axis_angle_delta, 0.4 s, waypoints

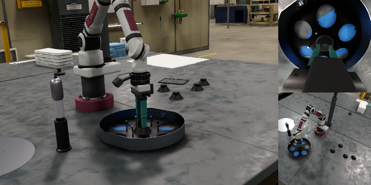R 397 -71 44, 0 -1 -100, 94 -34 0, 30. Camera 1169 -741 435, -73 63 -27, 66 75 -5

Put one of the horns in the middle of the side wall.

position: 0.0 0.0 -0.2; rotation: 0.27 -0.95 -0.14 0.1; gripper: 4.5
